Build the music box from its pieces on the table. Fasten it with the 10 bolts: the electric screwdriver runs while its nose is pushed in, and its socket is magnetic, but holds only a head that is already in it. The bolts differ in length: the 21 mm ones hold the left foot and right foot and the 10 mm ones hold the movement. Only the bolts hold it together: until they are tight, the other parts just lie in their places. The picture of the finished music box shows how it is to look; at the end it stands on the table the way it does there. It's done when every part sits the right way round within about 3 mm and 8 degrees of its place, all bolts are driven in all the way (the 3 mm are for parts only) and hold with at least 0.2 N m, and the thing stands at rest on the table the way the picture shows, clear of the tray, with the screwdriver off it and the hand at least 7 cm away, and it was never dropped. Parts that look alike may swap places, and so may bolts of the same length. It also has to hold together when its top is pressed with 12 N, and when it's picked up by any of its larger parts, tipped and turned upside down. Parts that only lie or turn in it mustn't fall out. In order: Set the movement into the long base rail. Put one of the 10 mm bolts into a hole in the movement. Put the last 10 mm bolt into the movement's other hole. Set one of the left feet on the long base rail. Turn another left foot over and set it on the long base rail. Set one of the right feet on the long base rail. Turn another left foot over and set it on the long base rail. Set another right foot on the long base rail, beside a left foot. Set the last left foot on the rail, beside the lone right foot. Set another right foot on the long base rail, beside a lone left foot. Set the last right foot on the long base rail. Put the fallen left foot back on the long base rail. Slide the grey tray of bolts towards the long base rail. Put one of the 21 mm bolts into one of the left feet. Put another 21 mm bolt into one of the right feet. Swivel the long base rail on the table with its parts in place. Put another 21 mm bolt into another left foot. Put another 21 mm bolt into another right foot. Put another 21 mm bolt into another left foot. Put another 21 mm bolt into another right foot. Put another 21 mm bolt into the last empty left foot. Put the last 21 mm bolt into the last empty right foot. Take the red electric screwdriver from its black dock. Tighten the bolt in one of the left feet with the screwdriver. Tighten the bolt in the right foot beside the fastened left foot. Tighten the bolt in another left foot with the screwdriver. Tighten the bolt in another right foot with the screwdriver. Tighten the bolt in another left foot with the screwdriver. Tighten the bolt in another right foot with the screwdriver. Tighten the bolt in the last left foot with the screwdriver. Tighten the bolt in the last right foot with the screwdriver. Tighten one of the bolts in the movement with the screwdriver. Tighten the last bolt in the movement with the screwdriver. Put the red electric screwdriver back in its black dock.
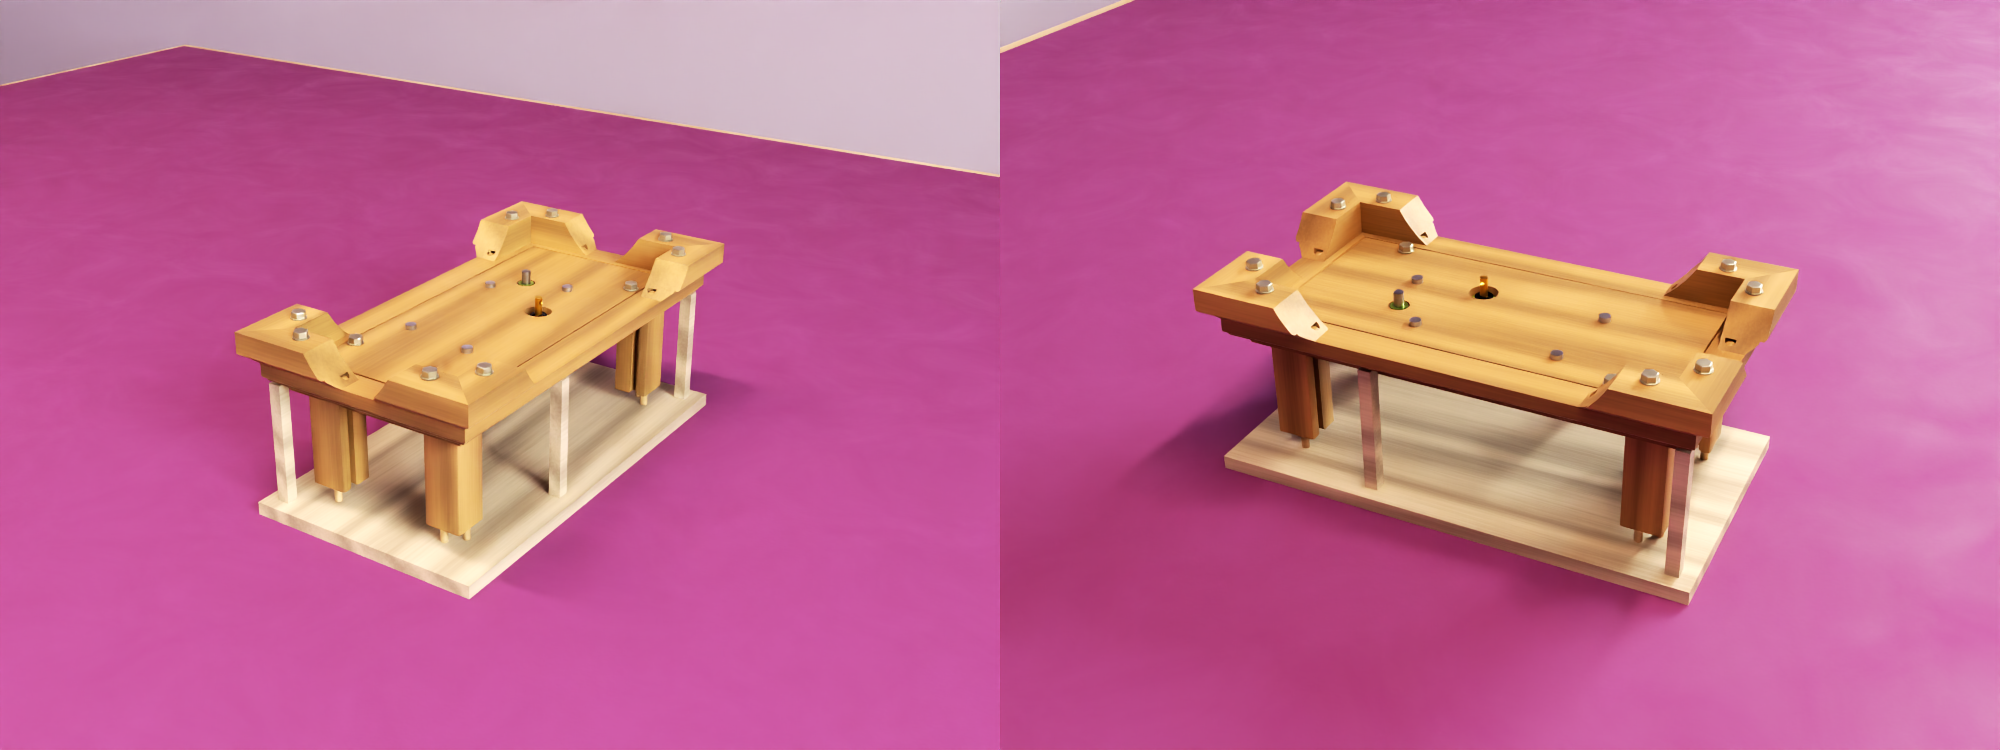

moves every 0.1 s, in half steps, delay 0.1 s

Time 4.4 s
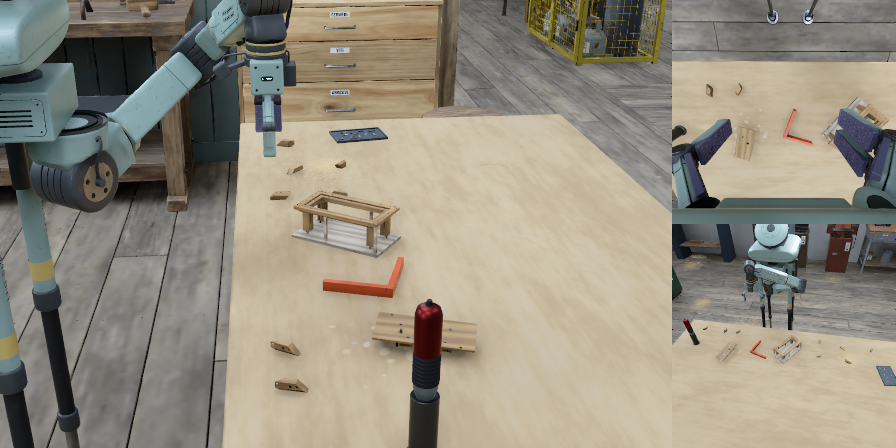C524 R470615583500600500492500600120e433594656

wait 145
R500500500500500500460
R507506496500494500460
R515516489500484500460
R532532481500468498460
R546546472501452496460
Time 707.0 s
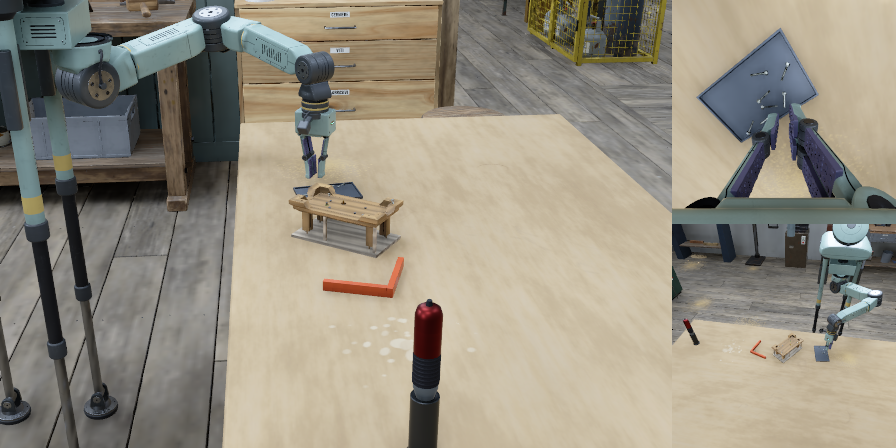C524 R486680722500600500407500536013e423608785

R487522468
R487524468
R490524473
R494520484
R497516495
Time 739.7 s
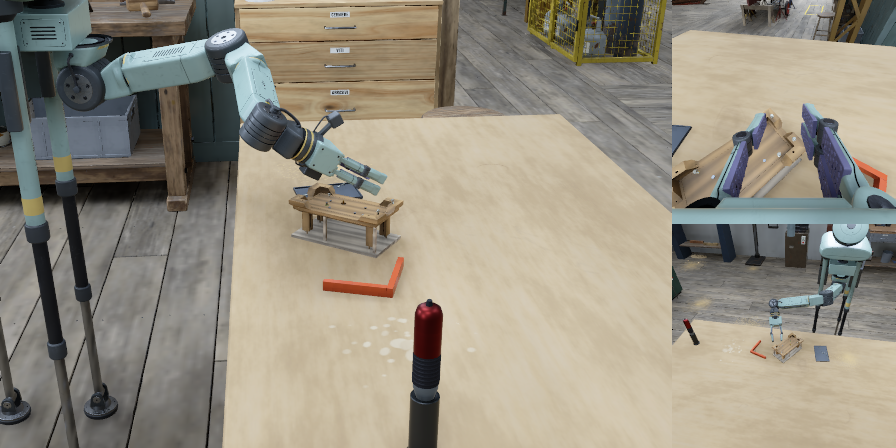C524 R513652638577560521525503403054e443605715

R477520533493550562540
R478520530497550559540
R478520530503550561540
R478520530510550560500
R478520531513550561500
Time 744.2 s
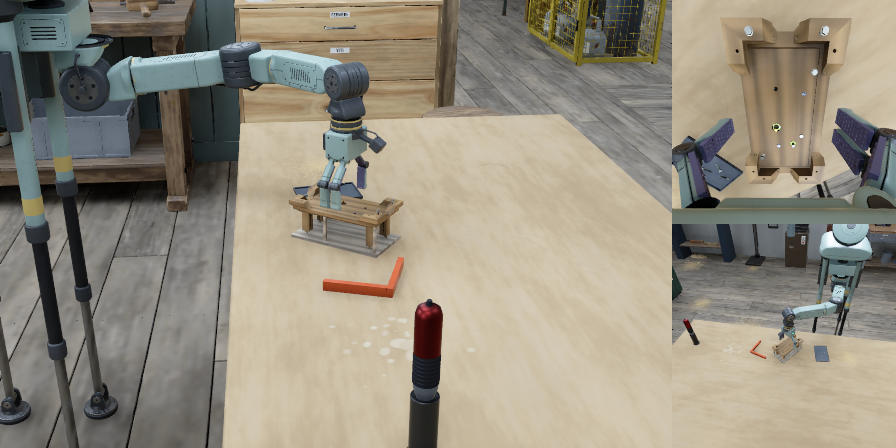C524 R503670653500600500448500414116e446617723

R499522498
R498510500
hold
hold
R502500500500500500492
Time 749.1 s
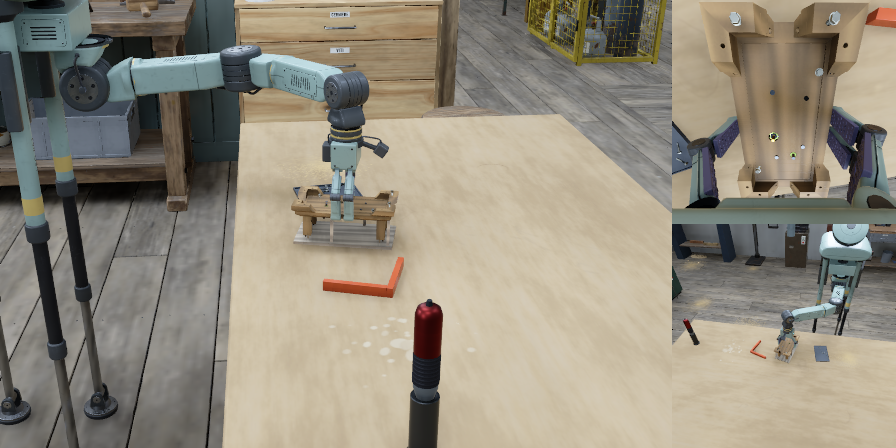C524 R503673651500600500486500401102e446617721

R500496500500488500500
R500496500500488500500
R500498500500488498500
R500496500500486498500
R499496498500486500500
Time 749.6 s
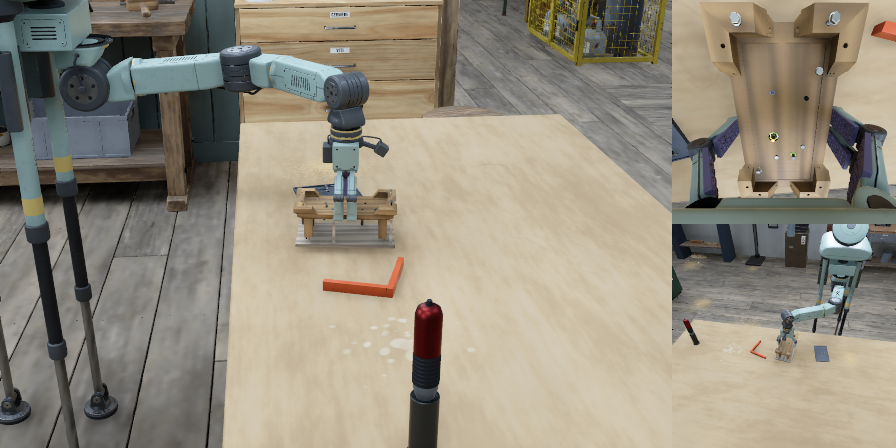C524 R503673651500600500498500400102e446617721

R500496498500488500500
R500496498500488500500
R498496500500488500500
R498496500500486500500
R498498500500486500500
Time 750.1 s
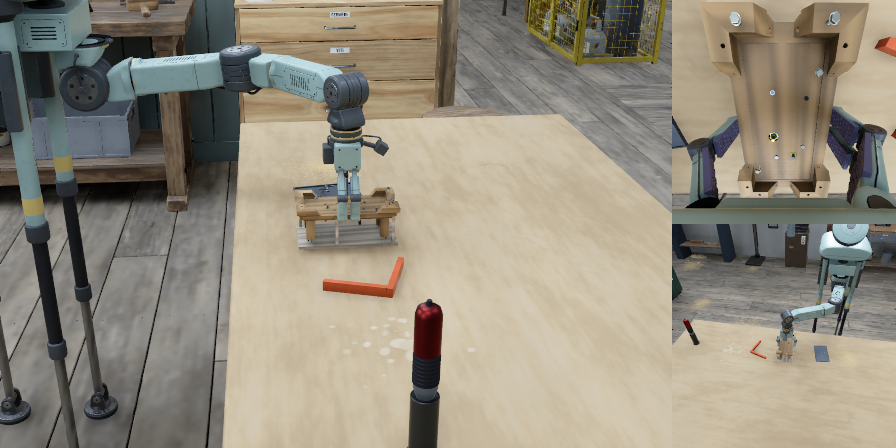C524 R503673651500600500510500400102e446617721

R500498500500488500500
R500498498500488500500
R502498499500488500500
R500496498500488500500
R500496500500488500500
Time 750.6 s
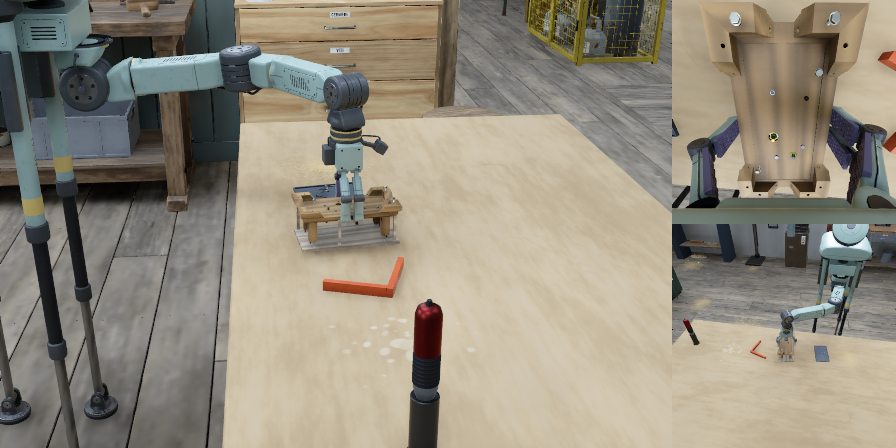C524 R503673650500600500521500402102e446617720

R498496500500488500500
R500496500500486500500
R500496498500486500500
R500496498500486500500
R500496498500488500500
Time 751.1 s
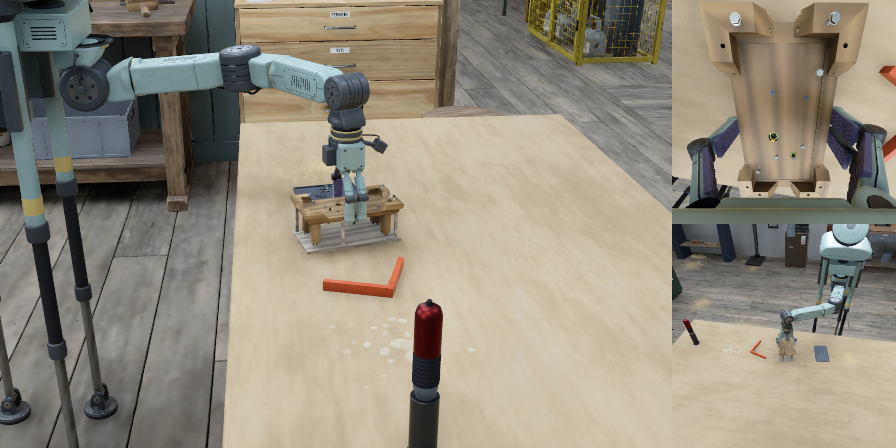C524 R503673650500600500533500406102e446617720

R500496498500488498500
R500496498500488498500
R500496498500488500500
R500496498500488500500
R499496498500486500500
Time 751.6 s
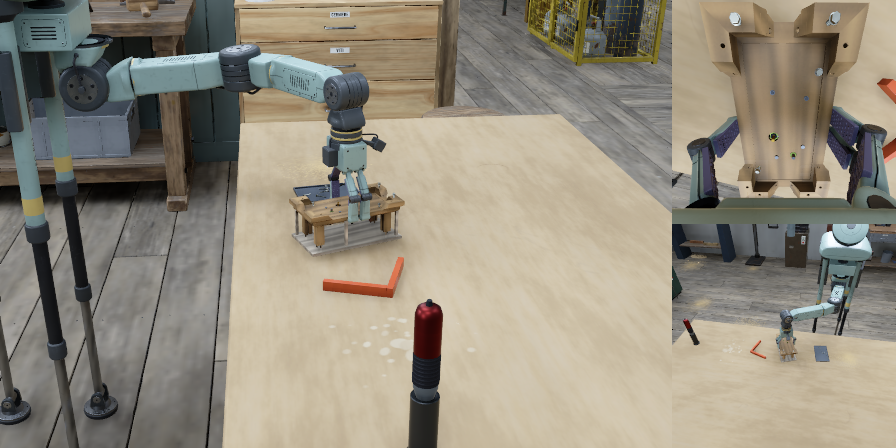C524 R504673650500600500544500410102e446616719

R498496500500486500500
R500496500500488500500
R500496500500488500500
R500496500500488500500
R500496500500488500500
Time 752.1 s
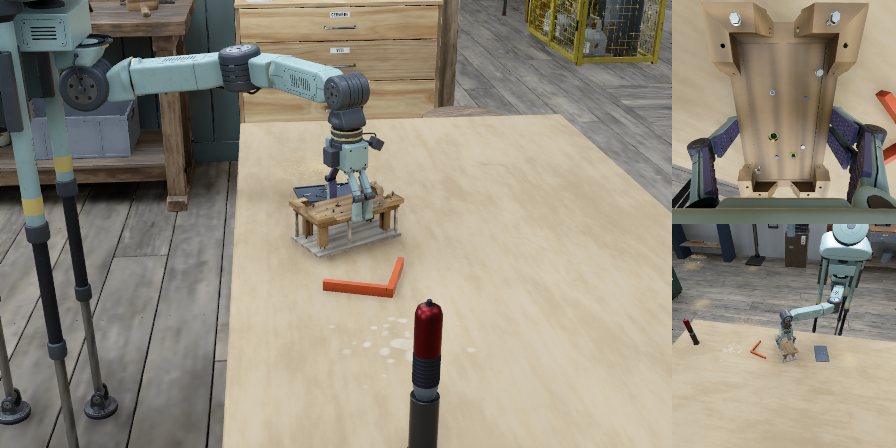C524 R503672649500600500554500416102e446616719

R500498498500488500500
R500498498500488500500
R500498498500488500500
R500496500500490500500
R498496500498492500500
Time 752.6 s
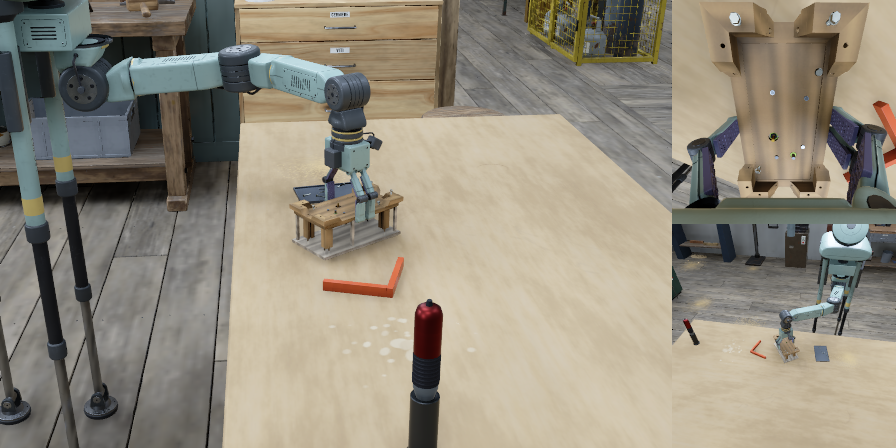C524 R504673649500600500563500422102e446616718

R498496500498494500500
R500498500500494500500
hold
R500500500
R500502500
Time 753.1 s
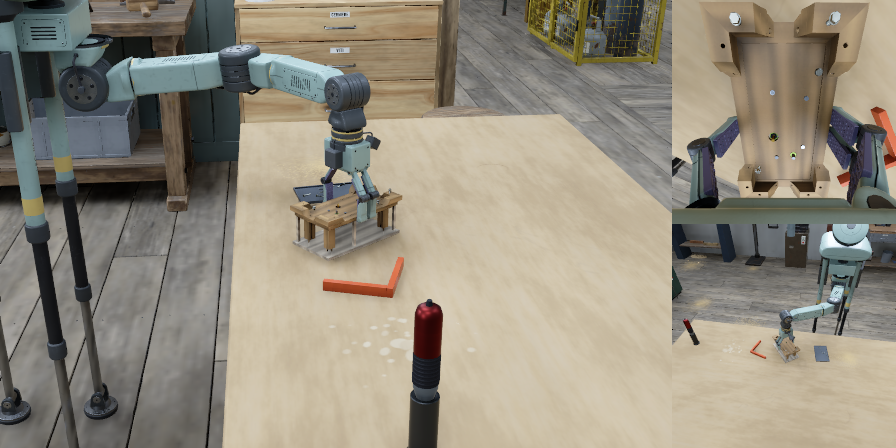C524 R504673649500600500567500426102e446616718

R500504500
R500502500
R500500500
R500500500
hold
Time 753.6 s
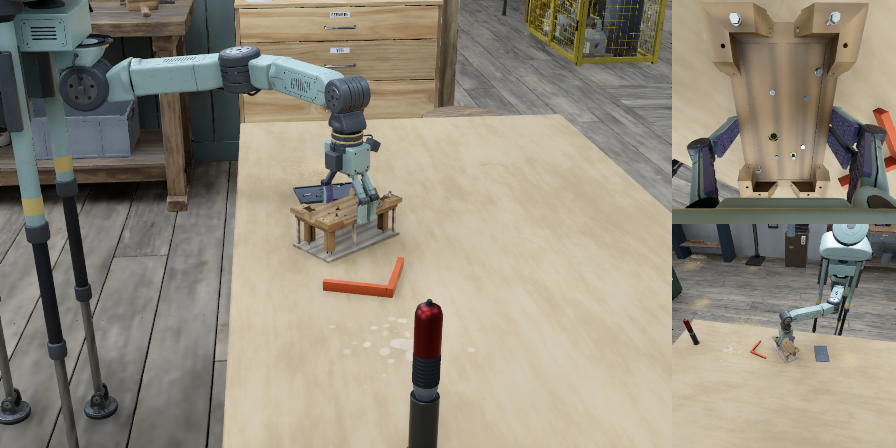C524 R504674649500600500567500425102e446617718

R498502500
hold
R498504500
hold
hold
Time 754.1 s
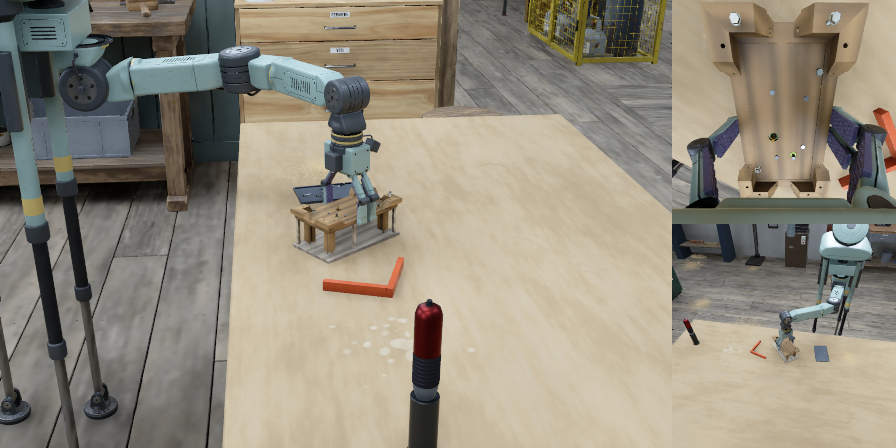C524 R504674649500600500567500425102e446617718

hold
hold
hold
hold
hold
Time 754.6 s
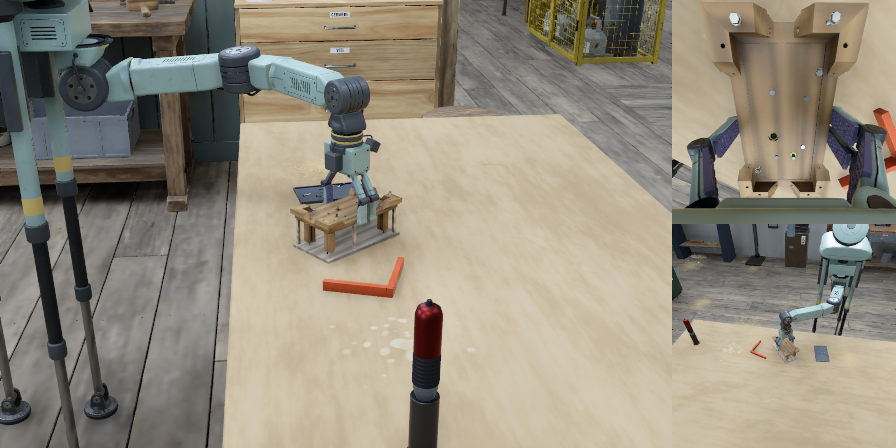C524 R504674649500600500567500425102e446617718

R498504500498500500515
R498506500
hold
hold
hold
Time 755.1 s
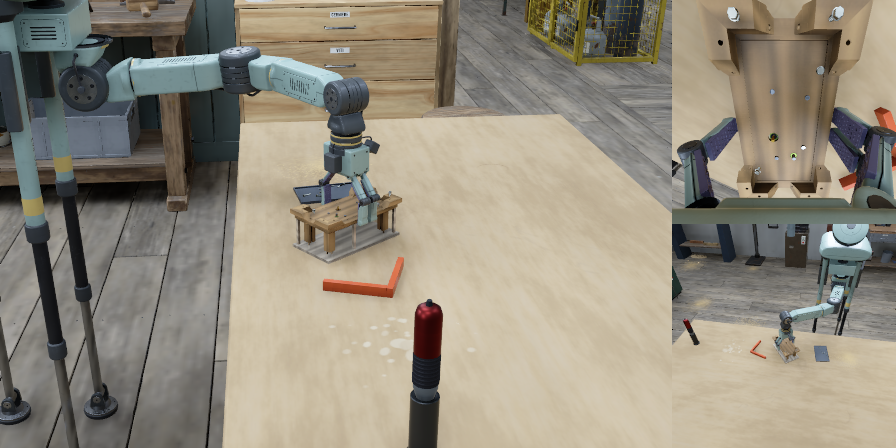C524 R503675649500600500567500425118e446617719

R500494500
R500486498
R500472498
R500462498
R500456500
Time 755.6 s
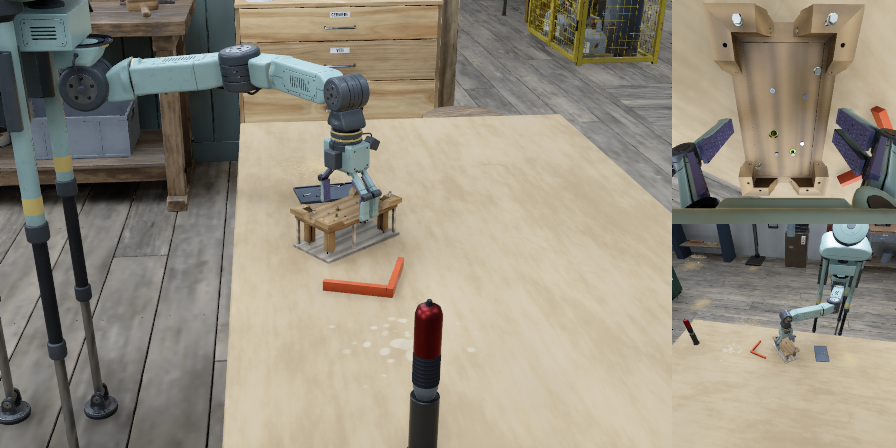C524 R504671649500600500567499425117e446615718

R500454500
R500458500
R500466500
R498480500
R498492500
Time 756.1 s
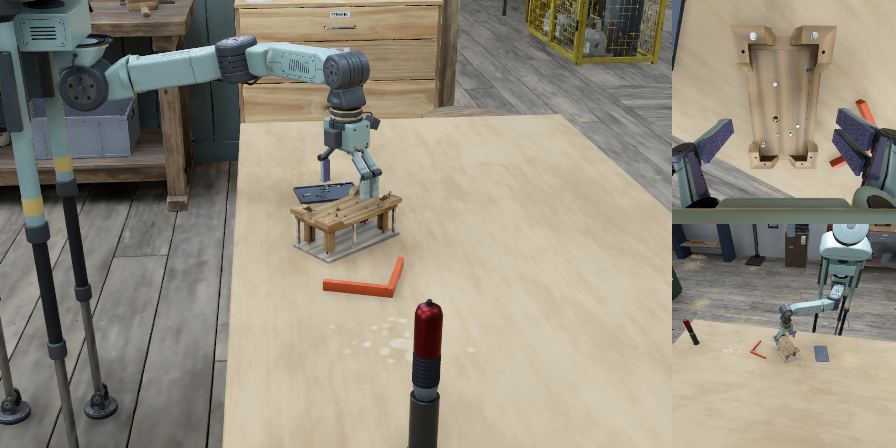C524 R503661649500600500567499425117e445610717

hold
hold
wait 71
R500498500
R501488502
R501476504500504500460
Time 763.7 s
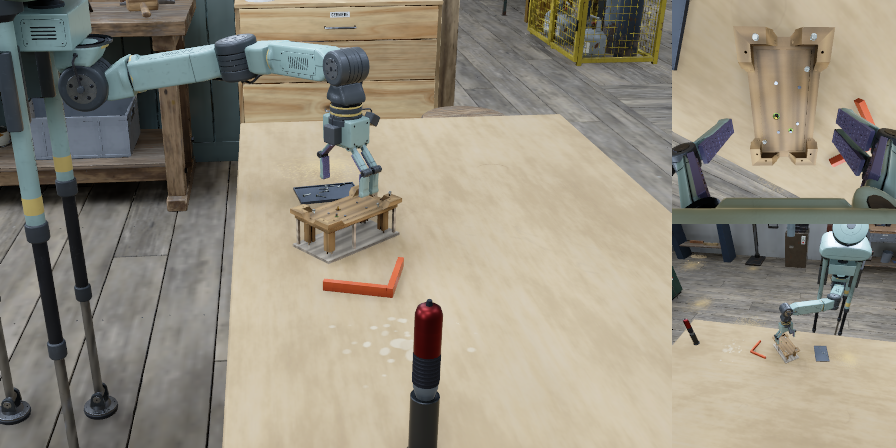C524 R503659649500600500567500425117e445610717

R499468514500522500460
R498470524502542500460
R498482532502560500460e502500532
R496500534500570500460
R495508536500574500460
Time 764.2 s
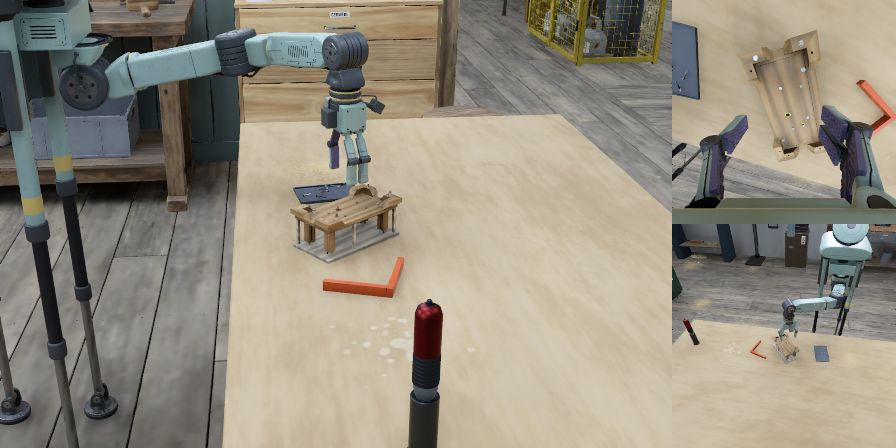C524 R503654655500600500531500405080e445608723

R496510534500572500460
R494506533500572500460
R491506535500574502460
R491504535501576502460
R494504533502576500467
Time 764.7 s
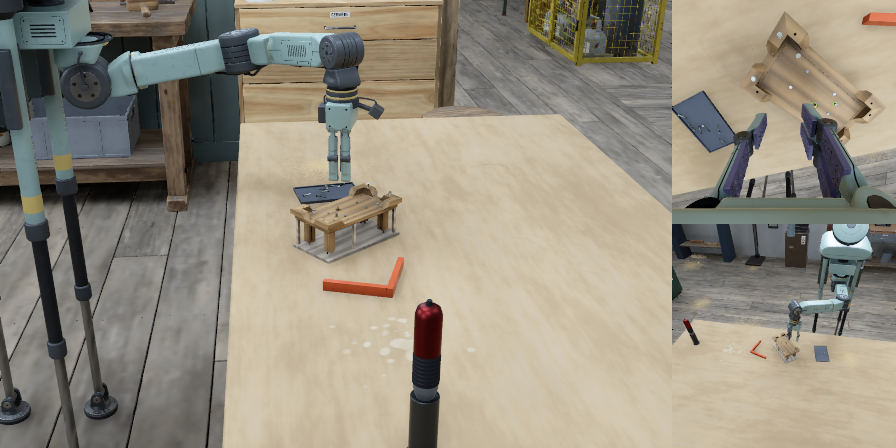C524 R501656664500600500466500406035e445610733

R496504532500574500500
R498504534500574500500
R497502538500574500500
R498502539500574500500
R497500538500576502500
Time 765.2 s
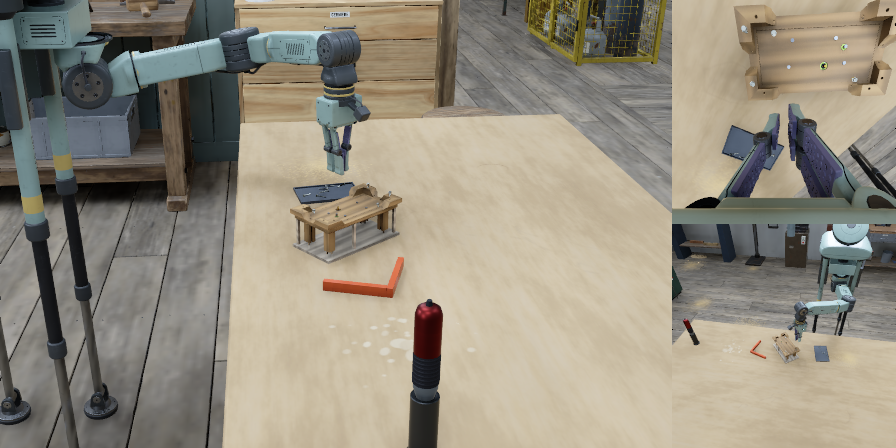C524 R500656673501600500415501448011e444611743

R495500536501576502500
R494502533500574500500
R494506533500572500500
R494510533500572500500
R493514535500574500500
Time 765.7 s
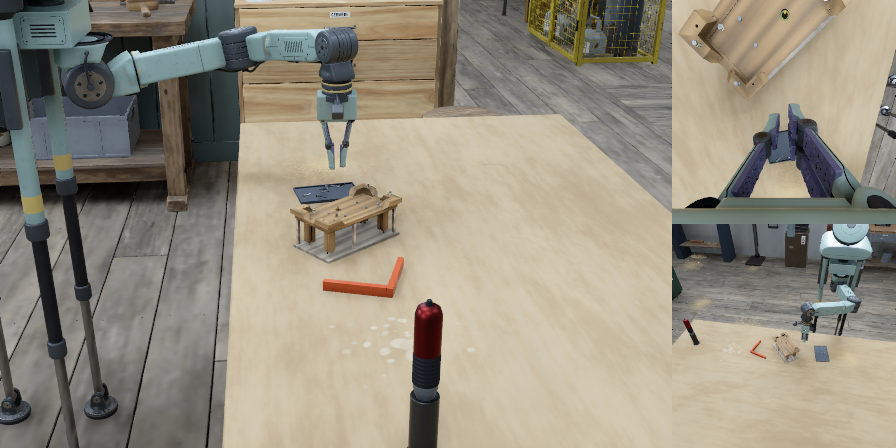C524 R499658682500600500401500512011e442612751

R495518536500576500500e492520531
R495522536502576500500
R495526536502574500500
R495528536500574500500
R497534536500574502500
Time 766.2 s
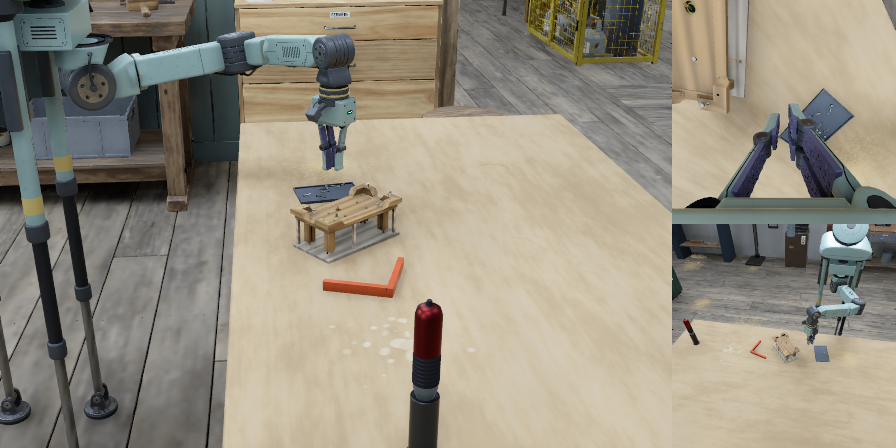C524 R497663692501600500430500572011e440617760

R497538536500576502500
R498540534500576500500
R497542536500574500500
R495542536500572500500
R496542534500570500500
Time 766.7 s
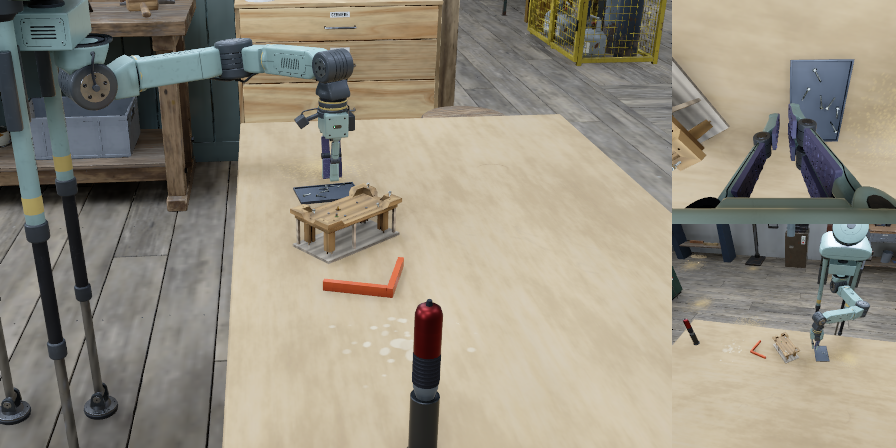C524 R497674701500600500491500600011e436623768

R496532526500556500500
R498522516500540500500
R498510508500520500500
hold
R500500500
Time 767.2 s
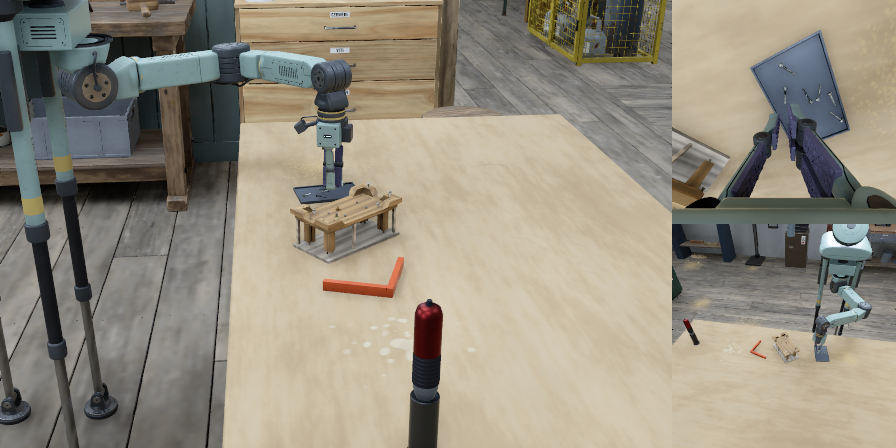C524 R496679705500600500521500598011e435626771

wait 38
R498500501
R486502505
R473504508
R462510511
R458514510e481516528
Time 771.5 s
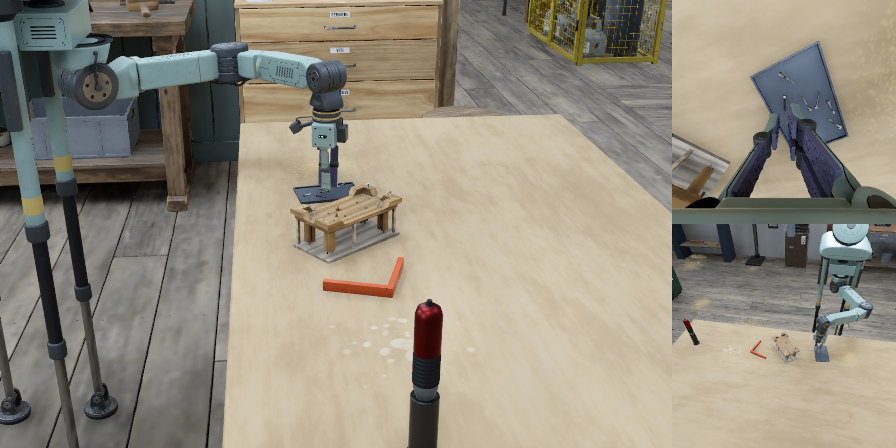C524 R491680707500600500521500598011e432626775

R465520510
R474520506500502500500
R486520507502508500500
R497510503502516500500
R503504505500526500500
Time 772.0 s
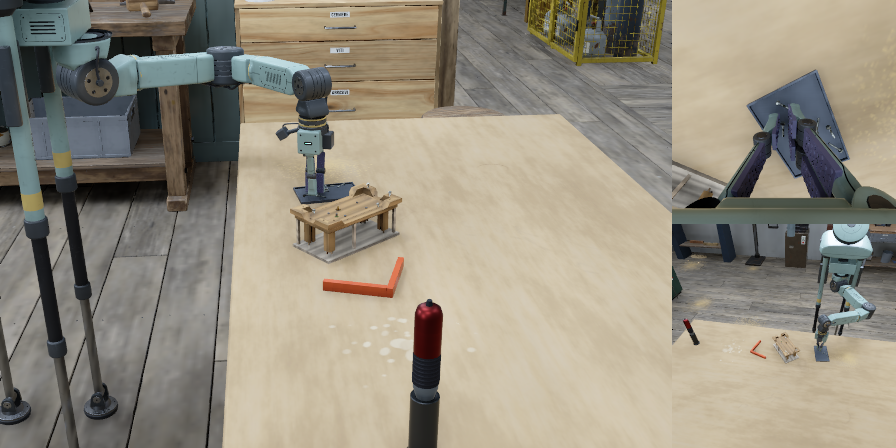C524 R486685708500600500527499596011e430629779

R504504507500530500500
R504504509500526500500
R502506507500518500500
R501508502
R500508500
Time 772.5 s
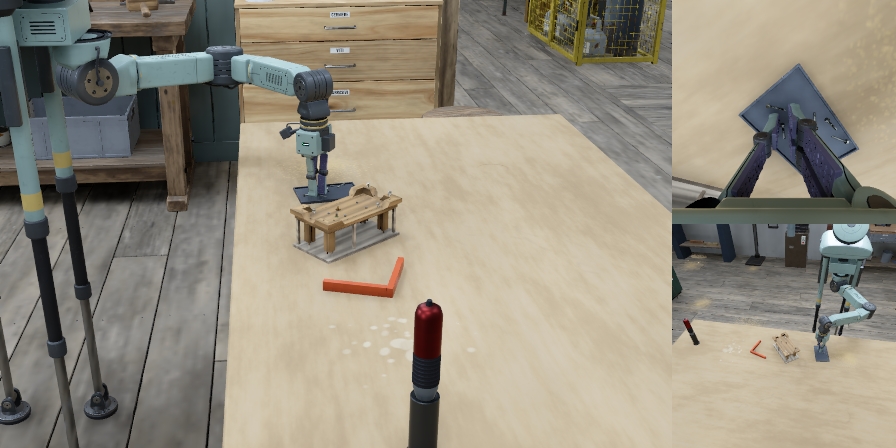C524 R486686710500600500545500590011e429629780

hold
R500504500500500500495
R500504500500500500495
R500504500500500500495
hold
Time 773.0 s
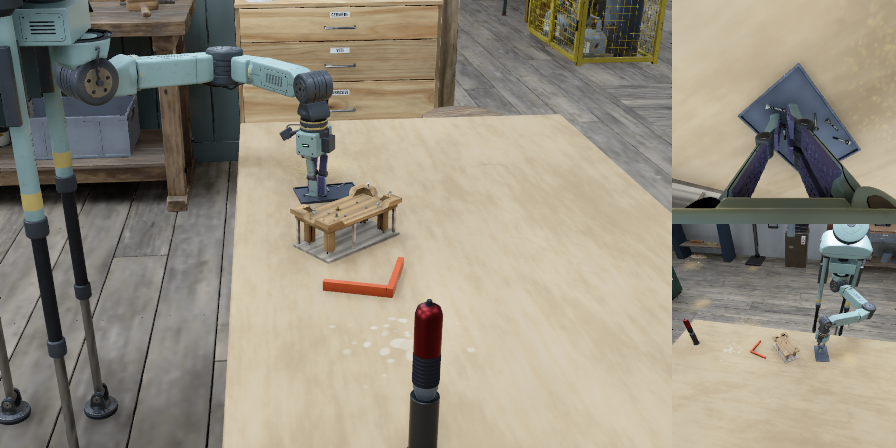C524 R486686710501600500545500589006e429630780

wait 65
R500496500
R500484500
R499466489502492509500
R496450468505480522500
R494448441508468535500e555454415
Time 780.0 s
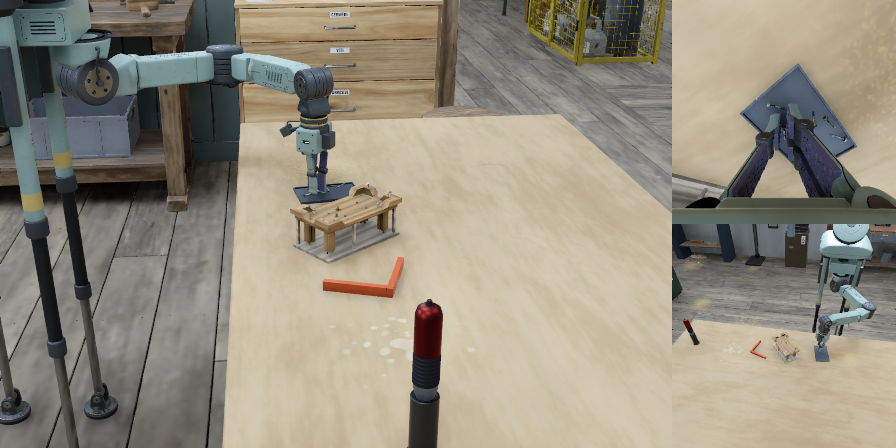C524 R486682709496600501541501591006e432626776

R493456420511458546500e560438385
R492466409511452554500e556436368
R492470407508448558500e544456365
R496464408502448556500e534484372
R496468408496450555500
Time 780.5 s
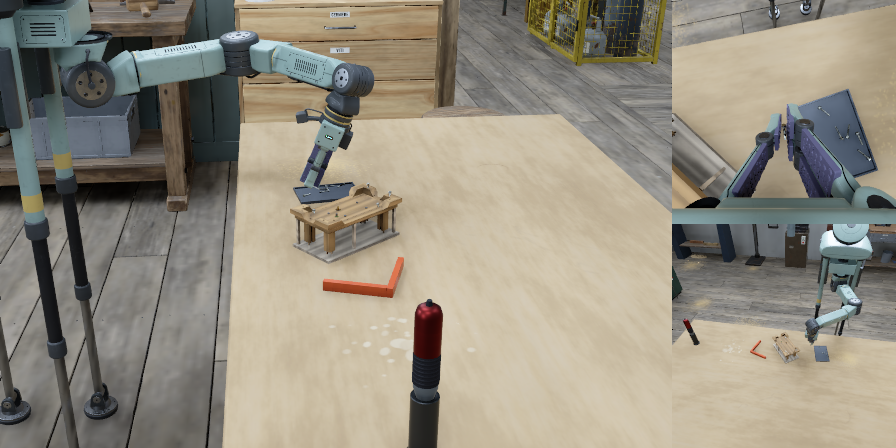C524 R484671687453588498501502600006e445614743

R495468404490448555500
R493468403484448554500
R493466403480450553500
R495466404475450549500
R499470407471450548500
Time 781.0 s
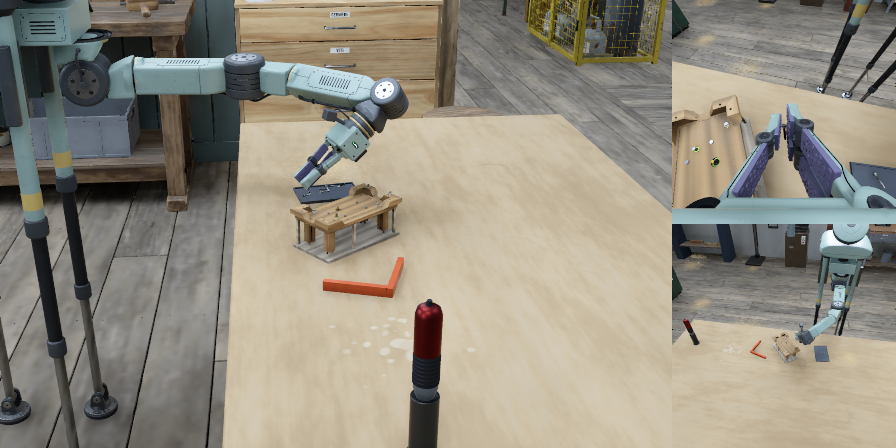C524 R482662662425554462456502590006e447627724

R501476416470450546500e496556542
R502490435477460535500
R503512470487480517500
R504522493495492505500
R502514500
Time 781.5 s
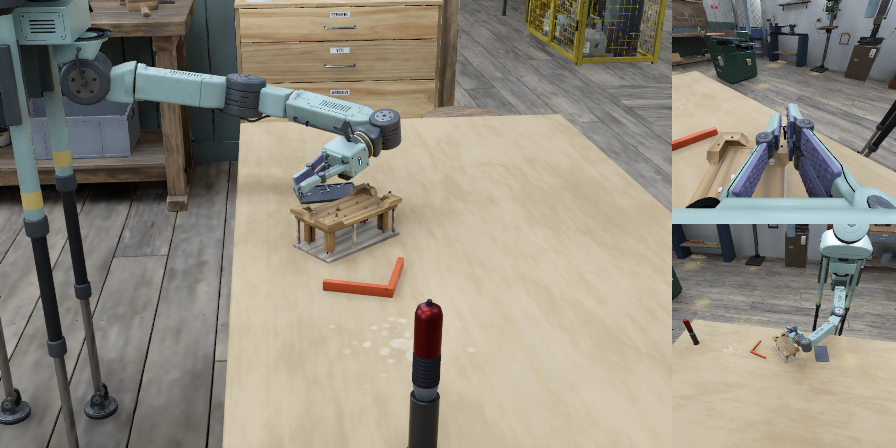C524 R482659646430524433431500572006e445637729

hold
R500500502
hold
hold
hold
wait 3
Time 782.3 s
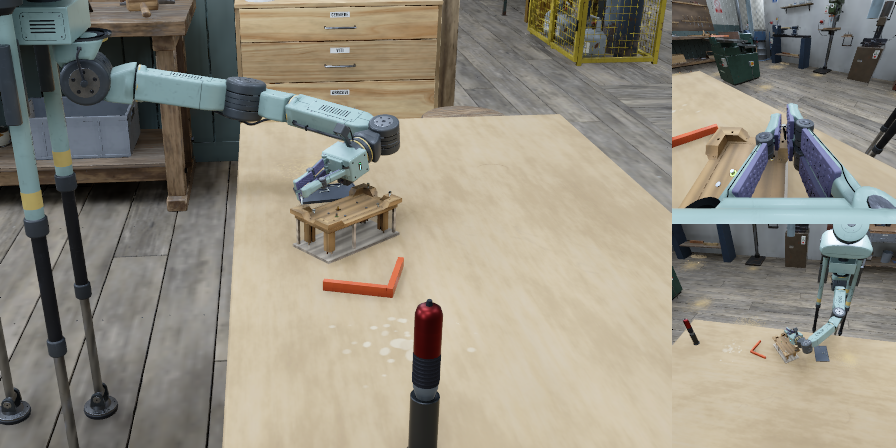C524 R482661646431524432430500571006e445637730

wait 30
R502502499
R506504500
R509506498
hold
R500504498
R497504497
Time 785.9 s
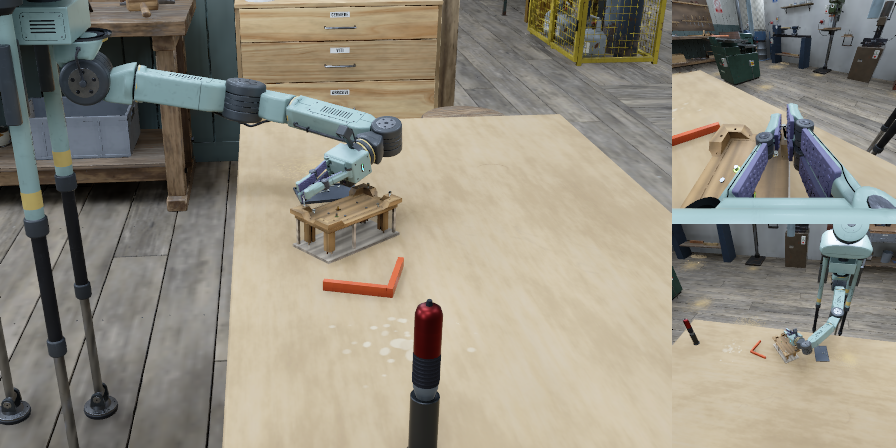C524 R484662646431524432430500571006e445637727

R497506497
R497506497
R499508498
R500508500
R500504500
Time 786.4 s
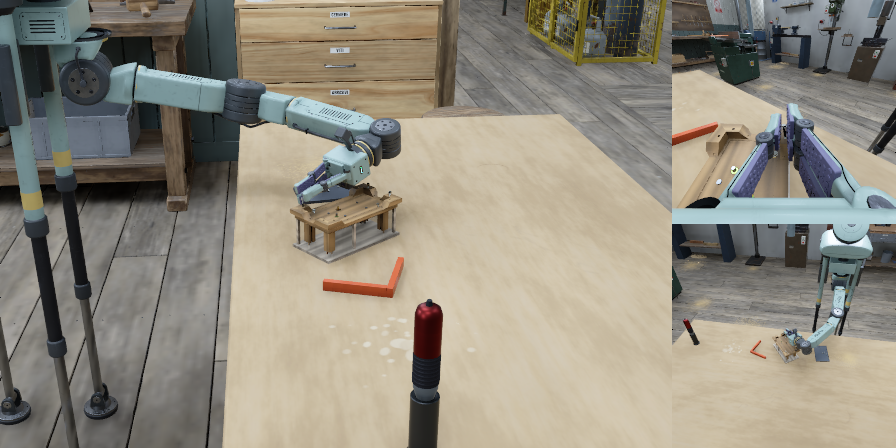C524 R483663645431524432430500571006e445638728

hold
hold
hold
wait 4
R500500500500500500503
hold
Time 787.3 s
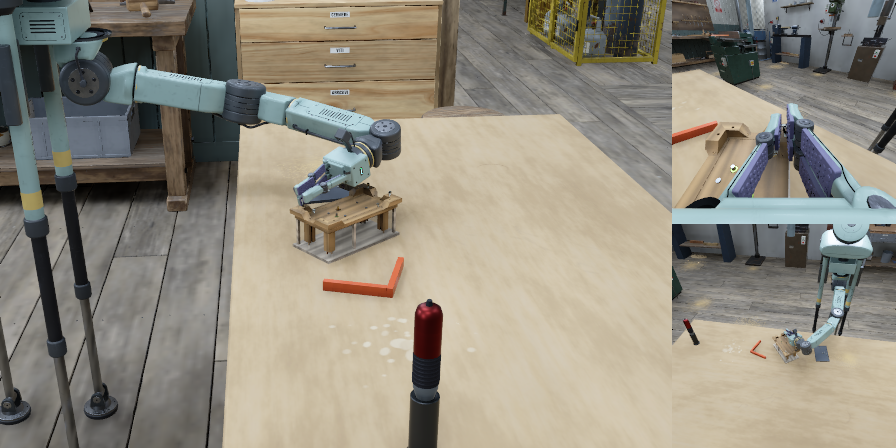C524 R483663645431524432430500571006e445638728

hold
hold
R502498500
hold
R500498500
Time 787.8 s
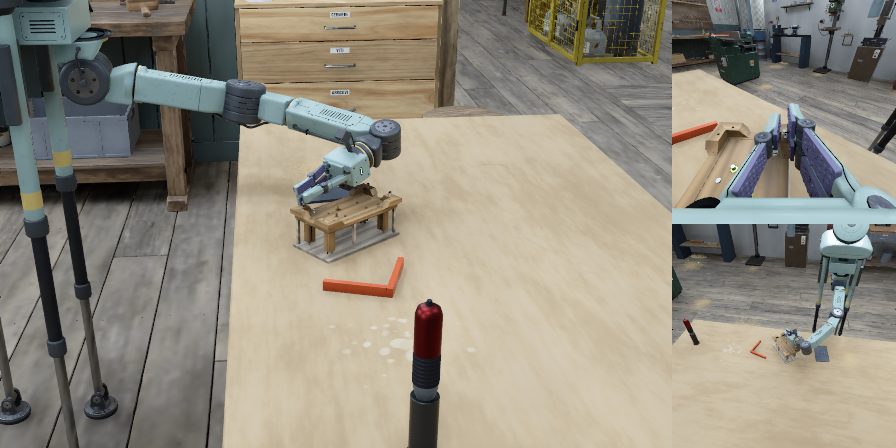C524 R483663645431524432430500571009e445638727

hold
R500500500500500500507
hold
hold
hold
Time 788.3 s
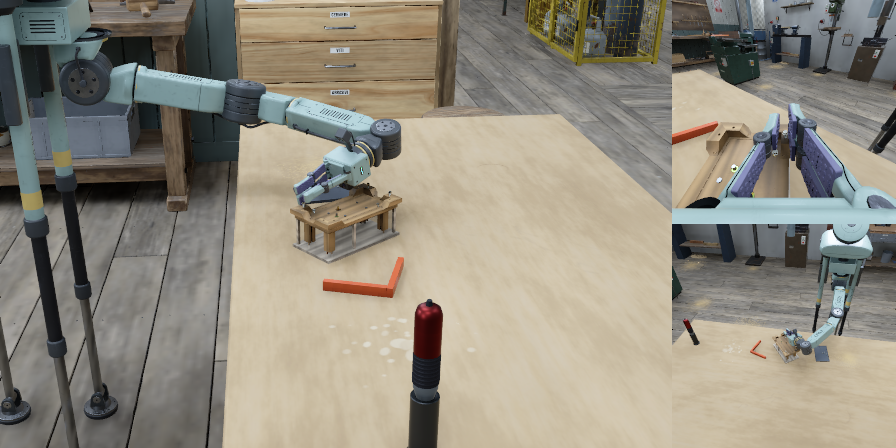C524 R483663645431524432430500571016e445638727

R500498500
R500492500
R502484500
R503476503
R505470505
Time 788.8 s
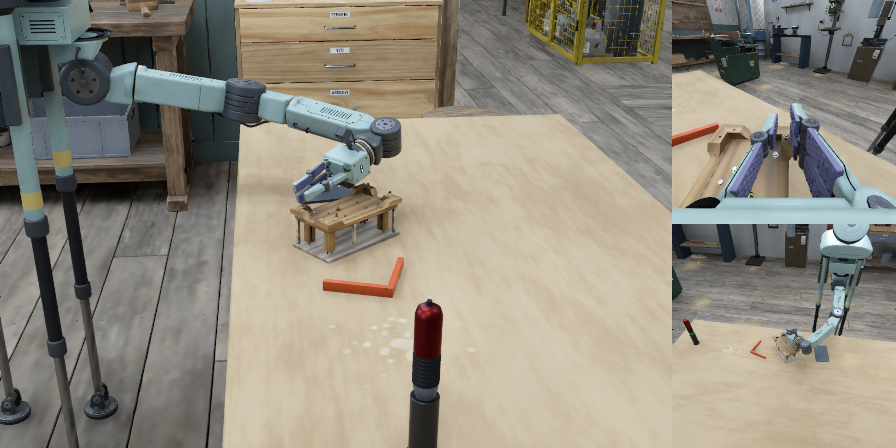C524 R483661645431524432430500571016e446637728

R504470507
R505478505
R503488503
hold
hold
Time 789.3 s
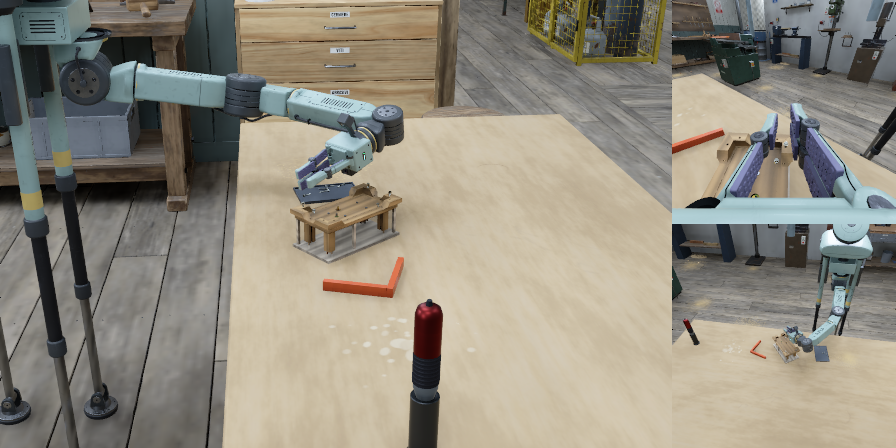C524 R485655646431524432430500571016e446634728

hold
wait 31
R498496500
R498484500
R500474502502496500495
R500476515509482496500
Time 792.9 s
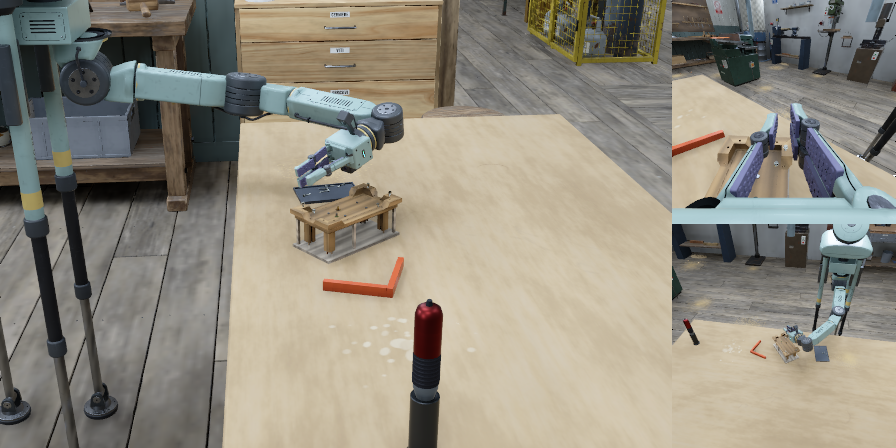C524 R484652646431524431429500571016e446633730

R501482527516466494500
R502496542523450491500e467468663
R502514550529440491500
R504528557531434491500
R508532558531432491500
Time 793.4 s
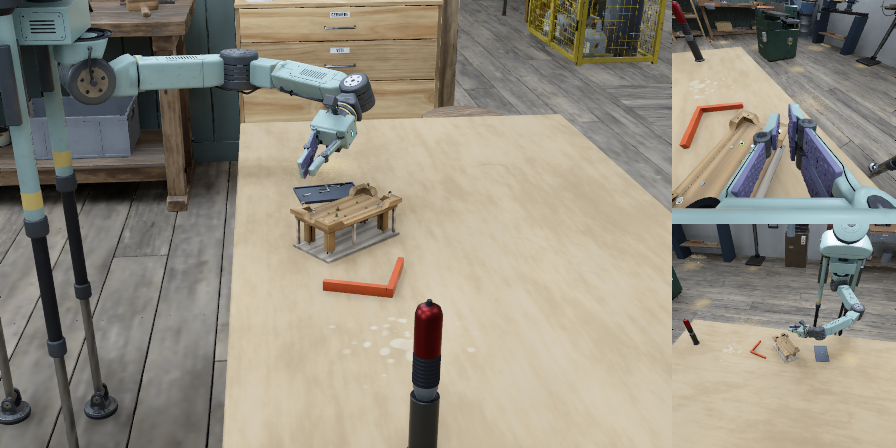C524 R485653656468545416406495533011e437625768

R508530558533432494500e433398594
R507528555533434498500
R504526557532434502500
R504526559532436506500e447340489
R503526554529440509500e457358464
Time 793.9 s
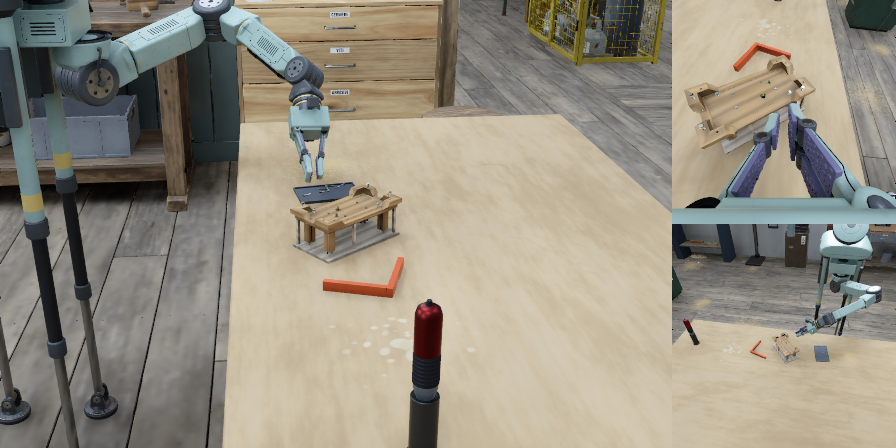C524 R487661671517569429404495472011e421591781

R503522546524448512500e470392455
R500520541521452514500e481436468
R498518547523450516500e491470485
R499520551522446518500e497490495
R503522554522440520500e504496491
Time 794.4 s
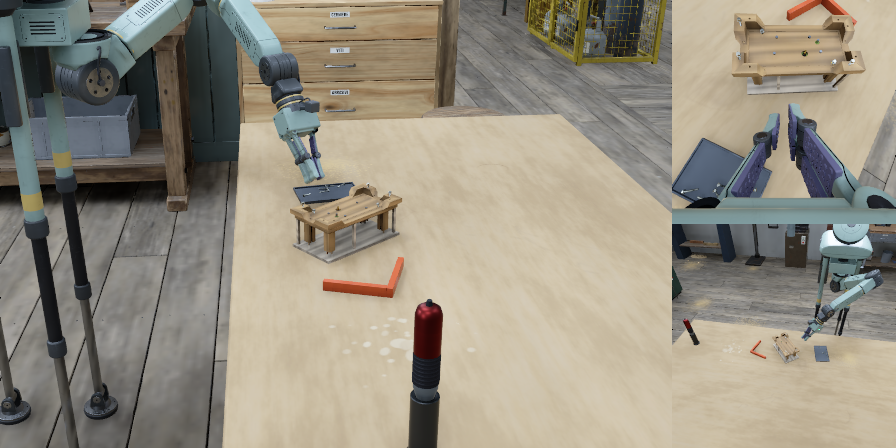C524 R487666684534584457428494431011e416576775

R505526555521434524500e514506487
R502526556517432529500e524526496
R500528558513432532500e530546505
R497528559510432533500e531564516
R496528557508434533500e531576518
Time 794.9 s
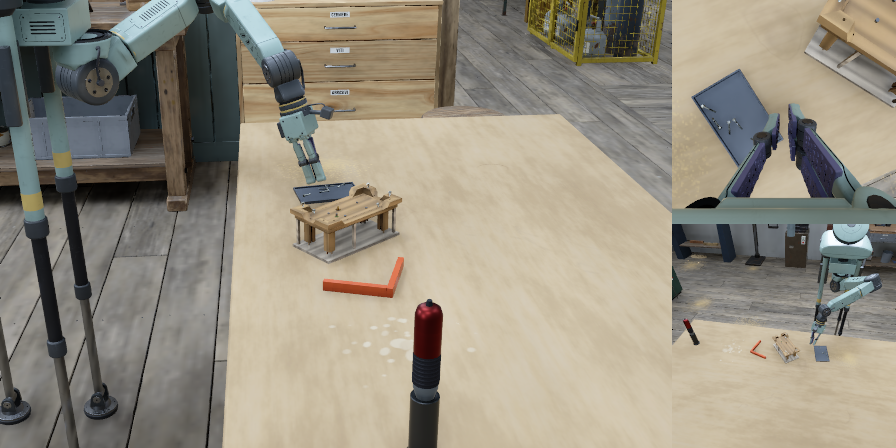C524 R487673699526596489481494402011e421584775

R495526554504434534500e528584519
R493526552503432536500e522570512
R493520544503444530500
R496516532502458523500
R499508518501476513500
